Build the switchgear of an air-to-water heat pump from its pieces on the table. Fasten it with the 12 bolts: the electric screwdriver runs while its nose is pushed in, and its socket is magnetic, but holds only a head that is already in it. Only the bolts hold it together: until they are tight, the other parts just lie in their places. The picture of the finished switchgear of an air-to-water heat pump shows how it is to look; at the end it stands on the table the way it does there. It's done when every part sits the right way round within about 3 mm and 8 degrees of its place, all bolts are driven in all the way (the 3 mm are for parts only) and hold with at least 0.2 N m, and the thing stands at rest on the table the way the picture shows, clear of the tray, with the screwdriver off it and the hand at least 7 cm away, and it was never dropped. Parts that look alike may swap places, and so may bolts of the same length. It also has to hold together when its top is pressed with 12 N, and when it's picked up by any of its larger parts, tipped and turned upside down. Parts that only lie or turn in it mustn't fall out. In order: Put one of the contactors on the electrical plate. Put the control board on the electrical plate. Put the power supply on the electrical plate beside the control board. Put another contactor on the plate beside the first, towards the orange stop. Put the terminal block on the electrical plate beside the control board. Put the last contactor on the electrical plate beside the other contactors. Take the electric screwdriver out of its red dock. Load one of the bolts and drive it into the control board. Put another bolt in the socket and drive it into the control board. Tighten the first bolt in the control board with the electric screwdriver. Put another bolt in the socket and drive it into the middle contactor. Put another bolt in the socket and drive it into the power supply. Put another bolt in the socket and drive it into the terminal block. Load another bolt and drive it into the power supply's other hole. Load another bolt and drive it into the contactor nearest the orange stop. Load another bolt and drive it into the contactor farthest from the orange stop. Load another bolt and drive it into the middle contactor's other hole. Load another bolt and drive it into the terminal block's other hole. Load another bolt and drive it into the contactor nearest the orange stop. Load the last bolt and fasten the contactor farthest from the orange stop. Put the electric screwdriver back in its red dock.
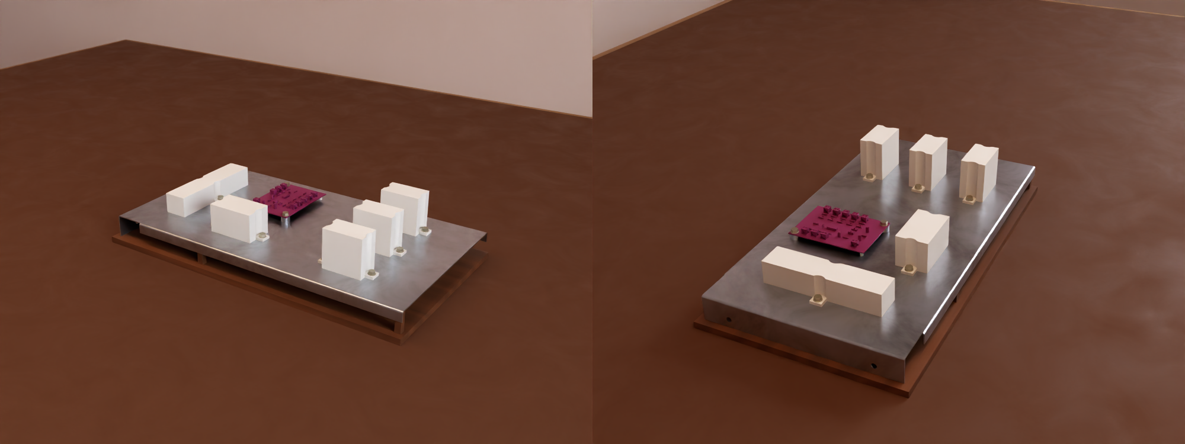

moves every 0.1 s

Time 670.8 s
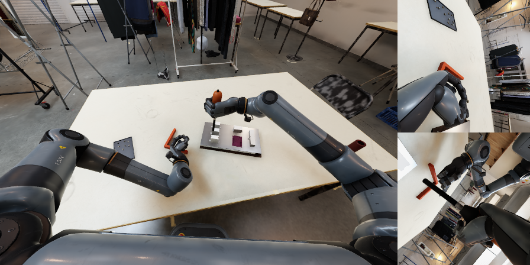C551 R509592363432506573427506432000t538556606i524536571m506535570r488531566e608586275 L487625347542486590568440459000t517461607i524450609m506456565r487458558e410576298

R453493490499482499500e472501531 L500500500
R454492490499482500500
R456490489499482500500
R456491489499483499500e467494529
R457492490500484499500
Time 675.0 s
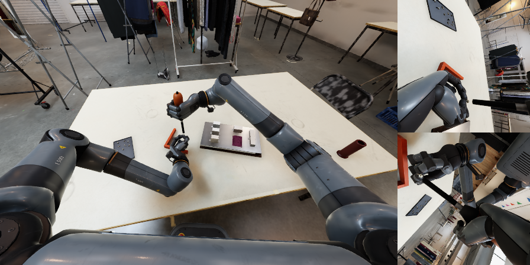C551 R471591354406507533468507406000t538556606i524536571m506535570r488531565e579586296 L487625348542486590568440458000t517461607i524450609m506456565r487458558e410576298

L501495501504500499500
L501495501504500499500
L500495501503500499500
L500496501
L499497500
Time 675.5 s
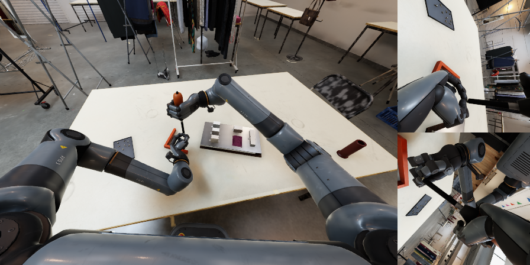C551 R471591354406507533468507406000t538556606i524536571m506535570r488531565e579586296 L487623348542480589567441455000t517461607i524450609m506456565r487458558e410576298

L499497498
L498498499
L498499501
L499499502
L499499502
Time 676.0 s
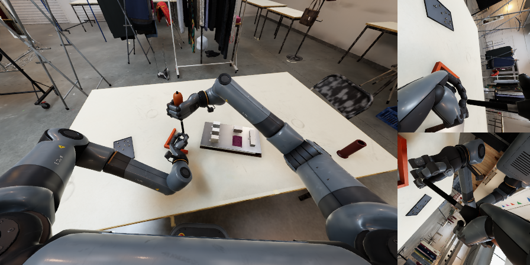C551 R471591354406507533467507406000t538556606i524536571m506535570r488531565e579586296 L486622348542480589567441455000t517461607i524450609m506456565r487458558e409576298

L501499502
L502499501
Ri501510485 L503499499
hold
L500499499500504500500
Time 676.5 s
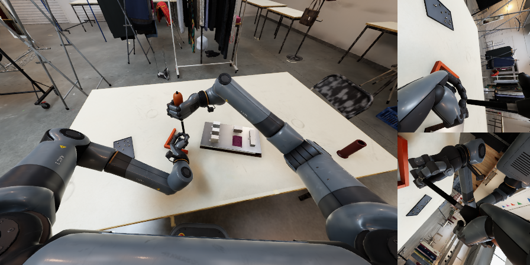C551 R472591354406508533468507406000t538556606i524536571m506535570r488532565e579586296 L487622349542480589567441455000t517460607i524450609m506456565r487458558e410576298

L498499499500508500500
R498500496499492500500 L497499499500512501500
R497501492500481500500 L498499500499514501500
R498500490500476500500 L498499501498518501500
R499499490500476499500 L498499501497522502500
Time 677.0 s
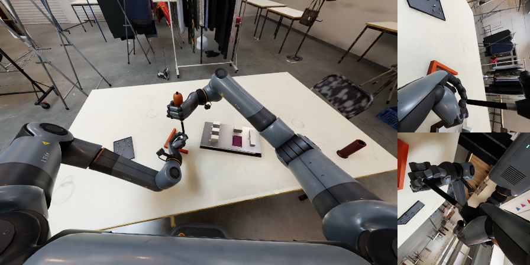C551 R471591352401507511489507401000t538556606i524536571m506535570r488532565e571583300 L487622347561482577556441442000t516460607i524450609m506456565r487458558e403567296

R499499494500486499500e476493507 L498499499
R500498499500499500500 L499499498498501502500
R502499503500511500500m500511487 L502500498499489501500
R503500506500518500500 L504499498500482500500
R503500508500521499500 L503499498500479500500
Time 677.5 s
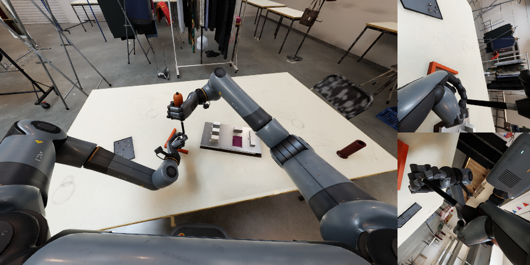C551 R471591352401507513487507401000t538557606i524536571m506535570r488532565e571586299 L487622347560485579558441445000t516460607i524450609m506456565r487458558e403568296

R503500508500523499500e529513483 L502499498500477500500e526526509
R503500508500524500500 L501499498500476500500t503496499
R504500508500524500500 L502498499500476500500
R506500509500525500500e527504485 L503498500500475500500
R506500508500524500500 L502498501500475500500
